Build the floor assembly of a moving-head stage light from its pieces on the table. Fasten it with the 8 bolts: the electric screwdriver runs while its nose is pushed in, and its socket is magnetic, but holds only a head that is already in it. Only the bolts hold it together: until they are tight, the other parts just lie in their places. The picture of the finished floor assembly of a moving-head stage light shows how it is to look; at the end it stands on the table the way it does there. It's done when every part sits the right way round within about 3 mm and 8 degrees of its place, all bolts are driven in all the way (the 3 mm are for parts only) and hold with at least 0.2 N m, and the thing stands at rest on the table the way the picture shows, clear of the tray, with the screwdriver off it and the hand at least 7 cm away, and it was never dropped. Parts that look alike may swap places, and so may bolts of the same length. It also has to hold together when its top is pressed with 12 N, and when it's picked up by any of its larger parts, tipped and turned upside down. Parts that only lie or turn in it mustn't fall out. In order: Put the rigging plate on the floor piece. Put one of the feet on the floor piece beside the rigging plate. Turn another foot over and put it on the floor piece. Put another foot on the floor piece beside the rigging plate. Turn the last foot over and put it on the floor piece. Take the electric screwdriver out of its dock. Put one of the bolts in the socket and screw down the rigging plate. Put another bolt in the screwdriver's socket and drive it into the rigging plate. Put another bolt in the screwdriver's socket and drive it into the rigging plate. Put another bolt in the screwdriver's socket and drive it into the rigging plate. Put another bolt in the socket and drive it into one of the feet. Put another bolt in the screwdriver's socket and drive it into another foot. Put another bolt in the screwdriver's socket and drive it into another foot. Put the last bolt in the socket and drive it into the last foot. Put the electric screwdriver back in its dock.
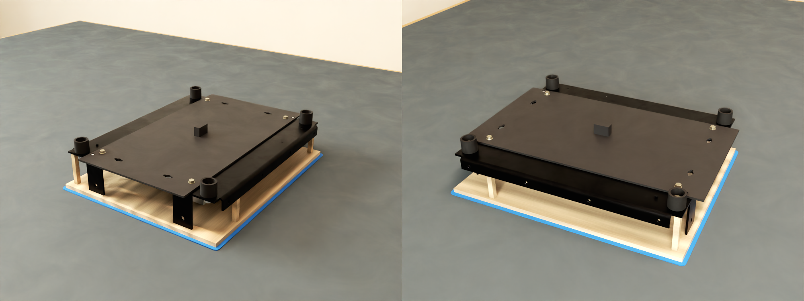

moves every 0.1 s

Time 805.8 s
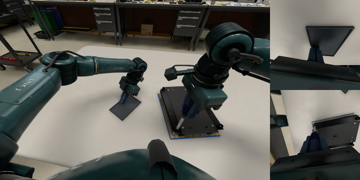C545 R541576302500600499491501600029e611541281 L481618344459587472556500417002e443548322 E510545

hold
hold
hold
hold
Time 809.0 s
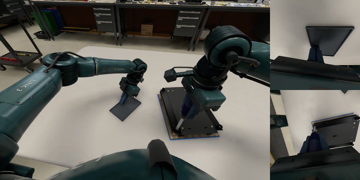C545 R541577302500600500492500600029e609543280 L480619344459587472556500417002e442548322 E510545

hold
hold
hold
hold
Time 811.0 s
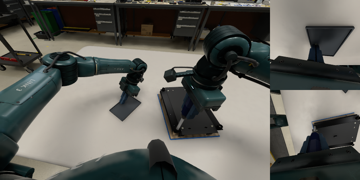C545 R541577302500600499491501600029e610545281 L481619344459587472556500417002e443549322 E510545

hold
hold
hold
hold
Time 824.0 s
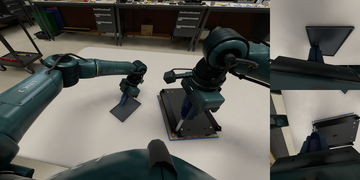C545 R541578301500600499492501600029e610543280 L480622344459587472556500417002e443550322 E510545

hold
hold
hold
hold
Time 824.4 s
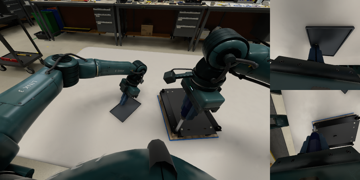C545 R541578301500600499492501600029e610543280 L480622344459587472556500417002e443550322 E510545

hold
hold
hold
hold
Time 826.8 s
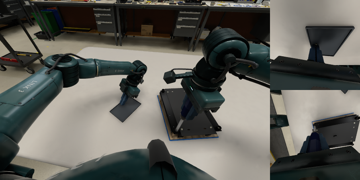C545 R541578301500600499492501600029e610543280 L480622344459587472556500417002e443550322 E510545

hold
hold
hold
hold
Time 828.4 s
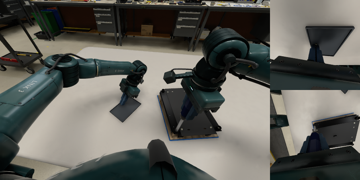C545 R541578301500600499492501600029e610543280 L480622344459587472556500417002e443550322 E510545

hold
hold
hold
hold
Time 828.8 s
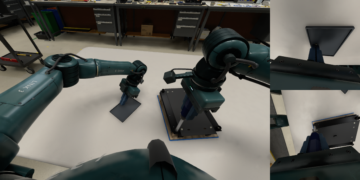C545 R541578301500600499492501600029e610543280 L480622344459587472556500417002e443550322 E510545

hold
hold
hold
hold
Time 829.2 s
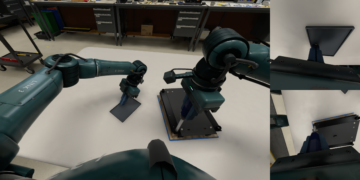C545 R541578301500600499492501600029e610543280 L480622344459587472556500417002e443550322 E510545

hold
hold
hold
hold
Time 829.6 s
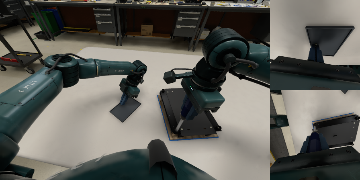C545 R541578301500600499492501600029e610543280 L480622344459587472556500417002e443550322 E510545

hold
hold
hold
hold
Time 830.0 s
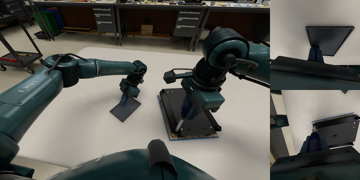C545 R541578301500600499492501600029e610543280 L480622344459587472556500417002e443550322 E510545

hold
hold
hold
hold
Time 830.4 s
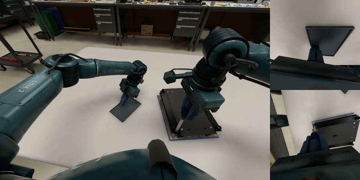C545 R541578301500600499492501600029e610543280 L480622344459587472556500417002e443550322 E510545

R500498500e501494500
Le500500500
hold
hold
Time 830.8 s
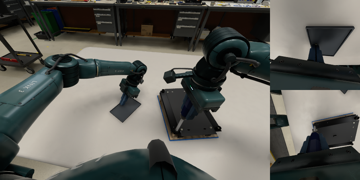C545 R541578301500600499492501600029e610541279 L480622344459587472556500417002e443550321 E510545

hold
hold
hold
hold
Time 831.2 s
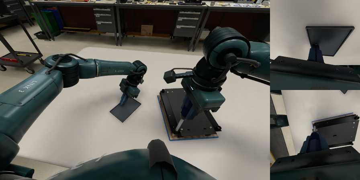C545 R541578301500600499492501600029e610541279 L480622344459587472556500417002e443550322 E510545

hold
hold
hold
hold
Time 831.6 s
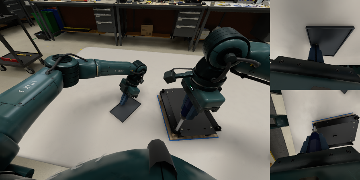C545 R541578301500600499492501600029e610541279 L480622344459587472556500417002e443550322 E510545

hold
R500502500
R500503500
R500503500
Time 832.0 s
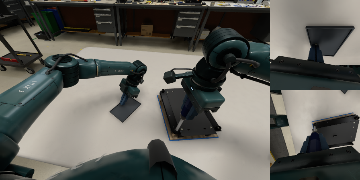C545 R541578302500600499492501600029e610541279 L480622344459587472556500417002e443550322 E510545

R500503500
R500504500
R500504500
hold
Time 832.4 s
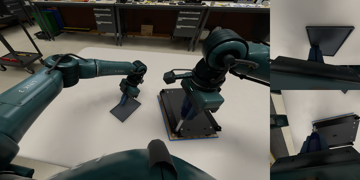C545 R541579302501600499492501600029e610541279 L480622344459587472556500417002e443550322 E510545

R500503500
R500503500
hold
R500503500
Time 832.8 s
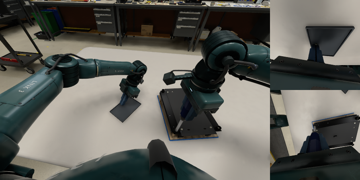C545 R541579301500600499492501600029e610542279 L480622344459587472556500417002e443550322 E510545

R500504500
hold
hold
hold
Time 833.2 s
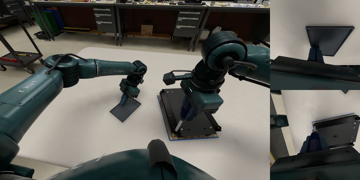C545 R540580301500600499492501600029e610542279 L480622344459587472556500417002e443550322 E510545

R501504501
hold
R501504500
hold
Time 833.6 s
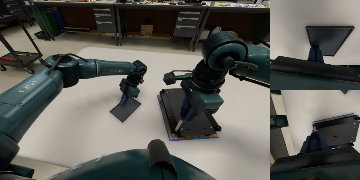C545 R541580302500600499492500600029e610542279 L480622344459587472556500417002e443550322 E510545

hold
R500504500
hold
hold
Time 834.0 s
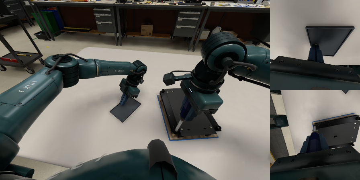C545 R540580301500600499492501600029e610542279 L480622344459587472556500417002e443550322 E510545

hold
Re496520502
hold
hold
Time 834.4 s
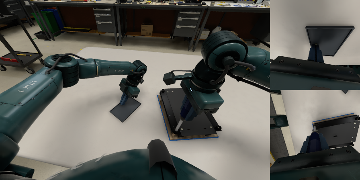C545 R541579302500600499492501600029e609546280 L480621344459587472556500417002e443549322 E510545

hold
hold
R500501500500500500500
R500500500
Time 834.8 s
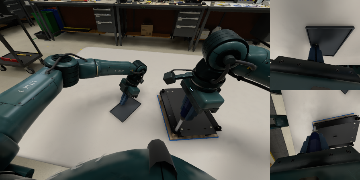C545 R540578302500600499492501600029e609545280 L480621344459587472556500417002e443549322 E510545

hold
hold
hold
hold
hold
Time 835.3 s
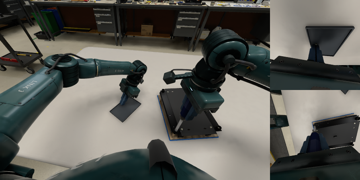C545 R540578302500600499492501600029e609545280 L480621344459587472556500417002e443549322 E510545

hold
R501499500
R501496500e502492499
hold
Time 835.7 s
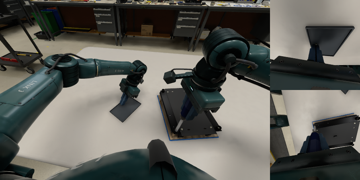C545 R541578301500600499492501600029e609544280 L480621344459587472556499417002e443549322 E510545

hold
R500499500
L500500500
hold
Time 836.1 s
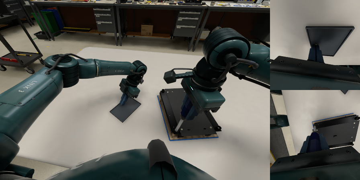C545 R541578301500600499492501600029e609544280 L480622344459587472556500417002e443550322 E510545

hold
hold
hold
hold
hold
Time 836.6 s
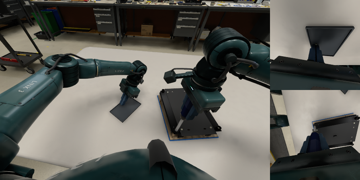C545 R541578301500600499492501600029e609544280 L480622344459587472556500417002e443550321 E510545

hold
hold
hold
hold
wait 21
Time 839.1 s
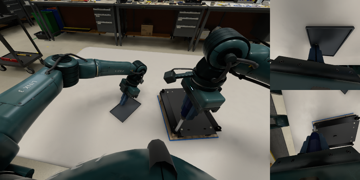C545 R541578301500600499492501600029e609544280 L480622344459587472556500417002e443550321 E510545

hold
hold
hold
hold
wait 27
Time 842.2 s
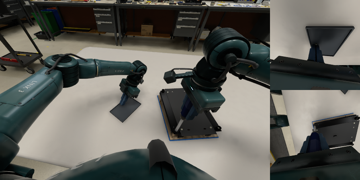C545 R541578301500600499492501600029e609544280 L480622344459587472556500417002e443550321 E510545

hold
hold
hold
hold
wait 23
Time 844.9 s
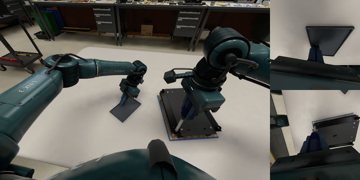C545 R541578301500600499492501600029e609544280 L480622344459587472556500417002e443550321 E510545

hold
hold
hold
hold
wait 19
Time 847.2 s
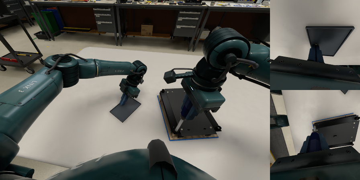C545 R541578301500600499492501600029e609544280 L480622344459587472556500417002e443550321 E510545

hold
hold
hold
hold
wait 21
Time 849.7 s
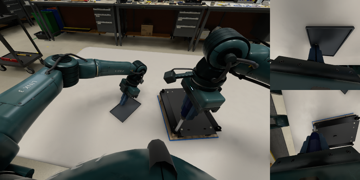C545 R541578301500600499492501600029e609544280 L480622344459587472556500417002e443550321 E510545

hold
hold
hold
hold
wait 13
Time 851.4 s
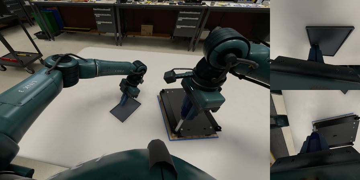C545 R541578301500600499492501600029e609544280 L480622344459587472556500417002e443550321 E510545

hold
hold
hold
hold
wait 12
